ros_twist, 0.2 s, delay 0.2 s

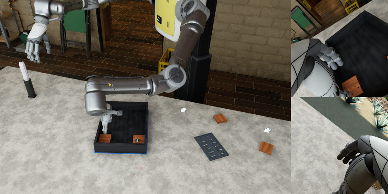R 809 26 321, 0 0 -100, 71 71 0, 79, tips 11 4 134, 25 98 136, 6 99 136, -11 99 131. L 638 403 109, 3 -2 -100, 44 90 0, 57, tips 13 -14 134, 25 -87 136, 7 -88 135, -11 -88 131. Base. Camera 845 1207 863, -36 -72 -59, -90 44 0

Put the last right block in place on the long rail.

right_twist: {linear: {x: -0.003, y: 0.003, z: 0.002}, angular: {x: 0.00, y: 0.00, z: 0.00}}
right_gripper: {position: 0.079}
right_thumb: {thumb_x: 0.000, thumb_y: 0.000, thumb_z: 0.000}
right_index: {index_x: 0.000, index_y: 0.000, index_z: 0.000}
right_middle: {middle_x: 0.000, middle_y: 0.000, middle_z: 0.000}
right_ring: {ring_x: 0.000, ring_y: 0.000, ring_z: 0.000}
left_twist: {linear: {x: -0.196, y: 0.104, z: 0.000}, angular: {x: -0.01, y: 0.01, z: 0.29}}
left_gripper: {position: 0.059}
left_thumb: {thumb_x: 0.000, thumb_y: 0.000, thumb_z: 0.000}
left_index: {index_x: 0.000, index_y: -0.003, index_z: -0.005}
left_middle: {middle_x: 0.000, middle_y: 0.000, middle_z: 0.000}
left_ring: {ring_x: 0.000, ring_y: 0.000, ring_z: 0.000}
cmd_vel: {linear: {x: 0.000, y: 0.000}, angular: {z: 0.00}}
